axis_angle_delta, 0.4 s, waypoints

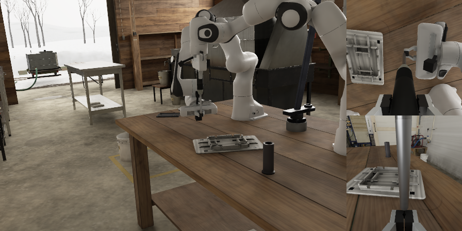R 420 -250 101, 33 94 -13, 94 -33 0, 1. L 424 -241 306, 3 0 -100, -34 -94 -1, 32. Camera 1281 1202 523, -42 -87 -24, -89 45 -6

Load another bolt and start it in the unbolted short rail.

right position: 0.0 0.0 0.0; gripper: 1.5
left position: 0.0 0.0 0.1; gripper: 0.0
